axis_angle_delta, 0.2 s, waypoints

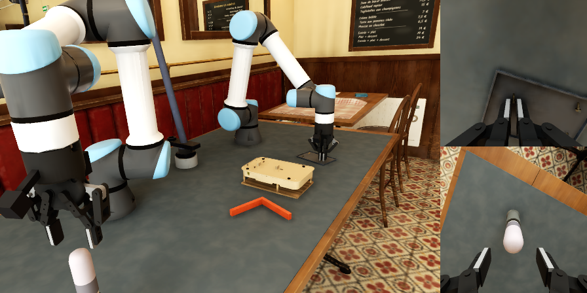R 473 -719 994, -1 1 -100, -89 -45 1, 61. L 503 322 788, 0 1 -100, -100 -2 0, 6. Camera 913 -887 1257, -59 74 -32, 79 61 -6

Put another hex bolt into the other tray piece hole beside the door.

right position: 0.0 0.0 0.0; gripper: 6.1
left position: 0.0 0.0 0.1; rotation: 0.37 -0.83 -0.42 0.1; gripper: 0.0
